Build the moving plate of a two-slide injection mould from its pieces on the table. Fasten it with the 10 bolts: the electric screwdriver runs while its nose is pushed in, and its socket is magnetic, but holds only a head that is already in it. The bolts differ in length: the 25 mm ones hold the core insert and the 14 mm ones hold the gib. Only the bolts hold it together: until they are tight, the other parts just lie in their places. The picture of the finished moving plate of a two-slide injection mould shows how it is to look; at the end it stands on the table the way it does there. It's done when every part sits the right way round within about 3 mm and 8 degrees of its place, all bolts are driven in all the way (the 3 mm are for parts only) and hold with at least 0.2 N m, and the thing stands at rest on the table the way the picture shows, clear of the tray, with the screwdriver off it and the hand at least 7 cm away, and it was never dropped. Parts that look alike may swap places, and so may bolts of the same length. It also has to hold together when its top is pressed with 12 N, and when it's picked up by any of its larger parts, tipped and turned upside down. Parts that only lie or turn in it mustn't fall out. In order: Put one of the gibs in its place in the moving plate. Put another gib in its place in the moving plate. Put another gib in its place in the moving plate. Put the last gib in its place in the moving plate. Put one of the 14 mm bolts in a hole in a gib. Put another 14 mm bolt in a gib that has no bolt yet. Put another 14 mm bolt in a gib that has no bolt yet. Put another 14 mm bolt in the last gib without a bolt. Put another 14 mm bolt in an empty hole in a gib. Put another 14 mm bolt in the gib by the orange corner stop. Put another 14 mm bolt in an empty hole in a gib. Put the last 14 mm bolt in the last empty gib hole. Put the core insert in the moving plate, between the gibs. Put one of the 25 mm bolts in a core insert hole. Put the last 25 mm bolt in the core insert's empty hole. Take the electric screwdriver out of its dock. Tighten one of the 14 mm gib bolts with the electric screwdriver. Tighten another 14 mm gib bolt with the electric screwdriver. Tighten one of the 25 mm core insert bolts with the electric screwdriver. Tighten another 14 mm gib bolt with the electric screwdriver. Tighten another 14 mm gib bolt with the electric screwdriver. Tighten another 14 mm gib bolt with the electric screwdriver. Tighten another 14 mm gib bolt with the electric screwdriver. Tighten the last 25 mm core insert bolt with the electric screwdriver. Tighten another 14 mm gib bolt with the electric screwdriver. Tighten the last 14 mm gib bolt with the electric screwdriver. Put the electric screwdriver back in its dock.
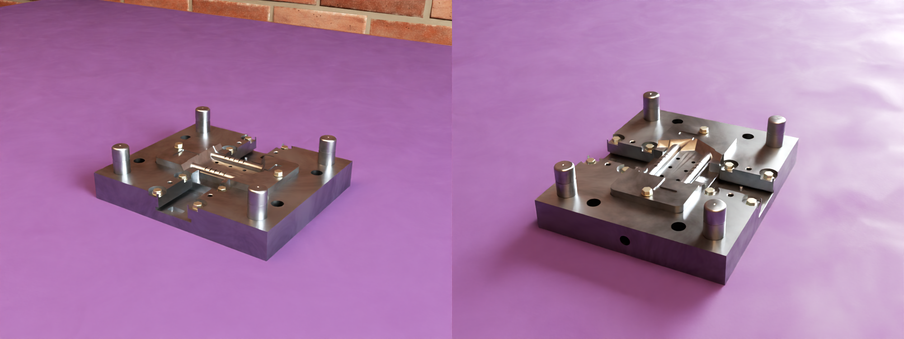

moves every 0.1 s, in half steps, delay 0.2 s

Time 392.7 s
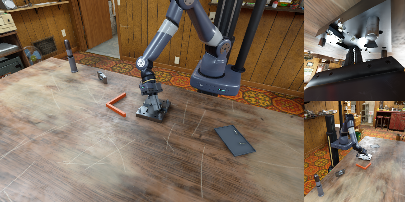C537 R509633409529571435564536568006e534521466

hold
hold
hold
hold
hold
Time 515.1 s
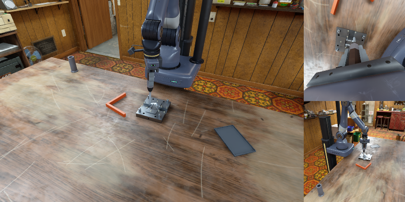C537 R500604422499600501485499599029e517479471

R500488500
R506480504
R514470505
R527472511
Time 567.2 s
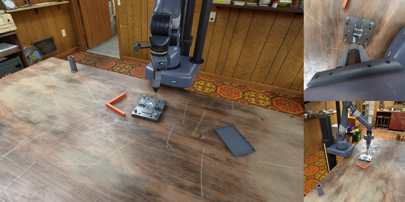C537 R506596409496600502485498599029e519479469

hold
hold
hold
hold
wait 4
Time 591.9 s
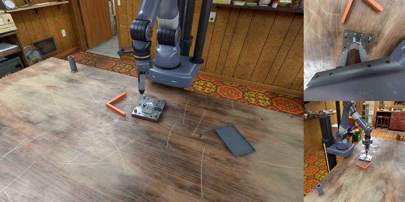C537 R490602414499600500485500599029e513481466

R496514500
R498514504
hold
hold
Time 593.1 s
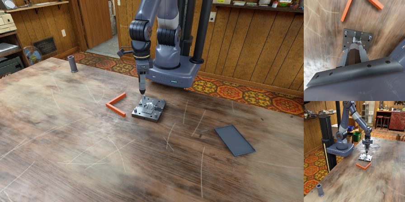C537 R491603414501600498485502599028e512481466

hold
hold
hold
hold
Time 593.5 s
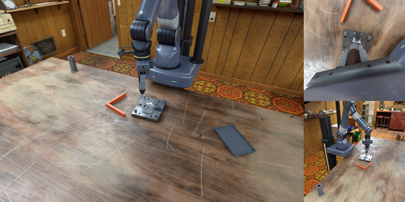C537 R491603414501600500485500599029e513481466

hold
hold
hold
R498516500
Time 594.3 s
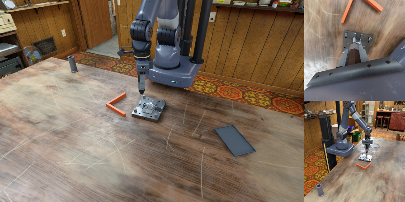C537 R490603414499600500485500599029e513481466

hold
hold
hold
hold
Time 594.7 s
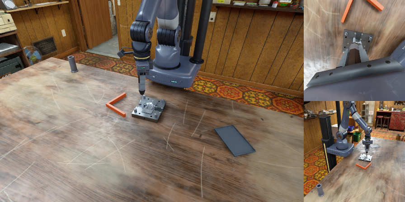C537 R491603414500600499485501599029e512481465

hold
R500510504
hold
hold
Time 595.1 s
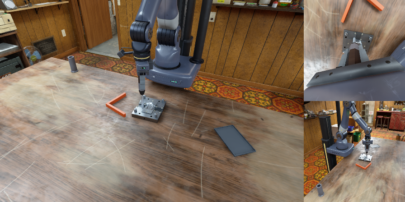C537 R491604414500600499485501599029e512481465

hold
hold
hold
hold
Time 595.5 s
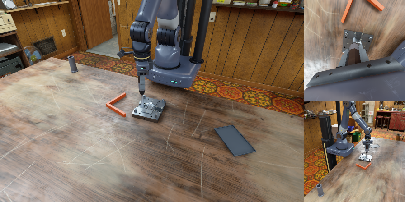C537 R491604414500600499485501599029e512481465

hold
R498506504
hold
hold
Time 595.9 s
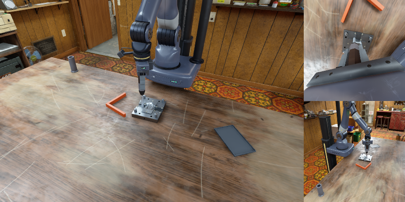C537 R491604414500600499485501599029e512481465

R500508504
hold
hold
hold
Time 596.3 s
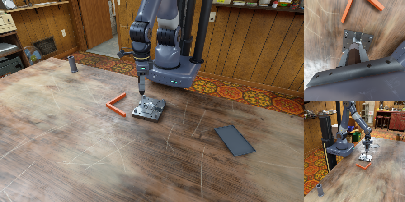C537 R490604414500600499485501599029e512481465

hold
hold
hold
hold
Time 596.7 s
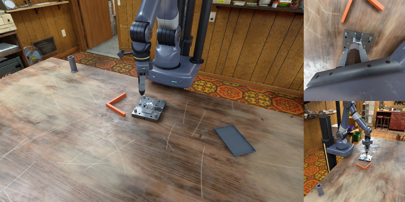C537 R490604414500600499485501599029e512481465

hold
R500508504
hold
hold
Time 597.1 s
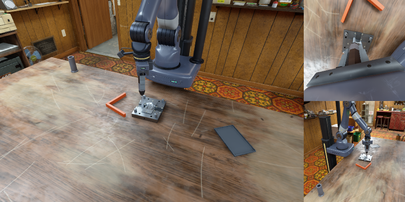C537 R490604414500600499485501599029e512481465

hold
hold
hold
hold
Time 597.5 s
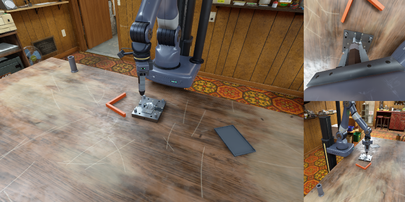C537 R491604414500600499485501599029e512481465

hold
hold
hold
hold
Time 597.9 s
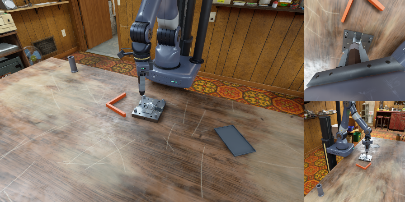C537 R491604414500600499484501599029e512481465

hold
hold
hold
hold
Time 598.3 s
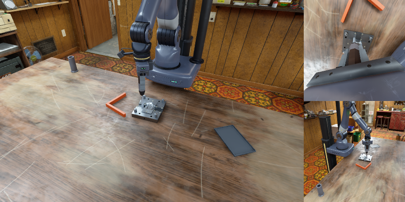C537 R491604414500600499485501599029e512481465

hold
hold
hold
R500502502
R500494502
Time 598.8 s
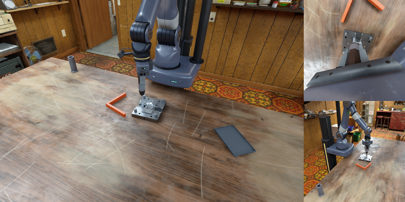C537 R491604414500600499485501599029e512481465

R498488504
R494480506
R488470509
R480474509
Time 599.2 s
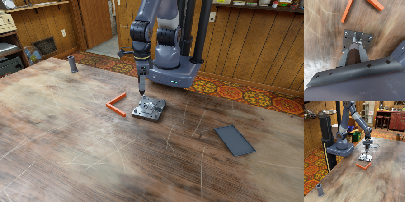C537 R491603414500600499485501599029e513481466

R474484509
R474498509
R478508507
R488512505
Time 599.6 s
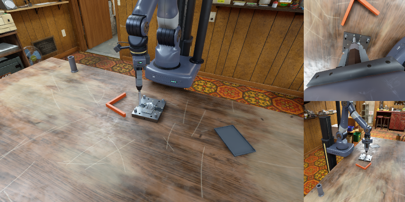C537 R487598416500600499485500599029e513480469

R496512502
R500510502
R500508500
R500510502
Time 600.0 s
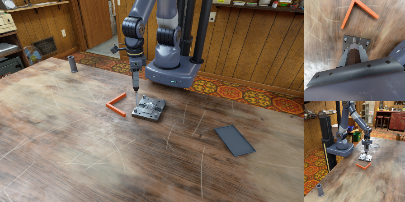C537 R484601416500600500485500599029e511480468

R500510502
R500510502
R500510502
hold
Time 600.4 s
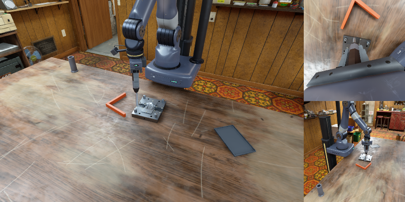C537 R484602416500600499485501599029e510481467

hold
hold
R500506504
hold
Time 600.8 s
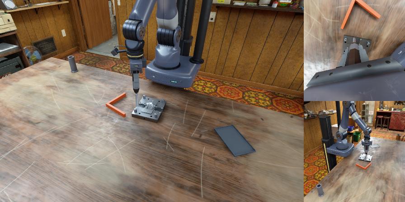C537 R484603416500600498485501599029e510481466

hold
R500506502
hold
hold
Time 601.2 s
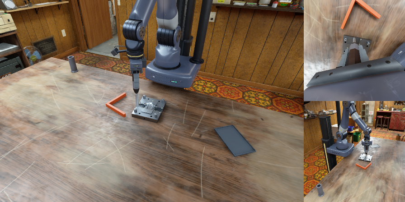C537 R484603416500600498485502599029e510481466

R500506504
hold
R500506504
hold
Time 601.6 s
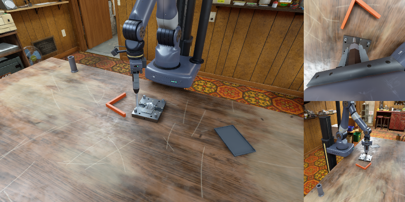C537 R484603416500600499485501599029e510481466

hold
hold
hold
R500506502
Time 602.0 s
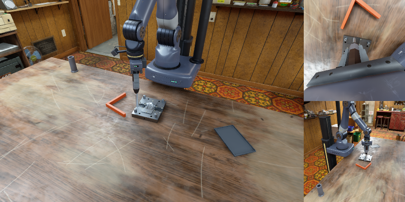C537 R484603416500600498485501599029e510481466

hold
hold
R500506504
hold
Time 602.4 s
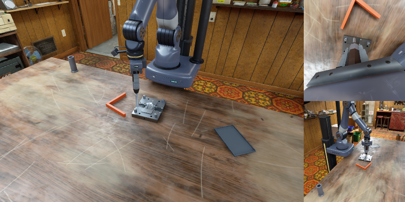C537 R484603416500600499485501599029e510481466

R500508504
hold
hold
hold
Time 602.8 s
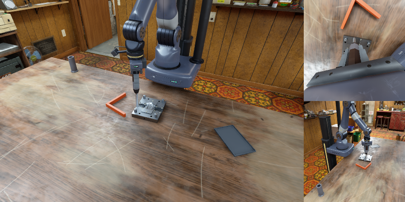C537 R484604416500600499485501599029e510481466

hold
hold
hold
hold
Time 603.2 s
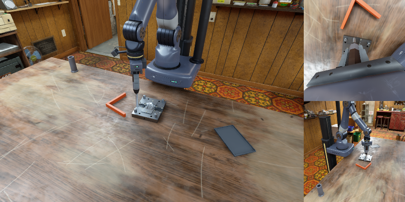C537 R484604416500600499485501599029e510481466

hold
hold
R500508504
hold
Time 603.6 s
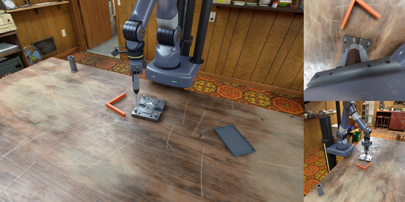C537 R484604416500600499485501599029e510481466

hold
hold
hold
hold
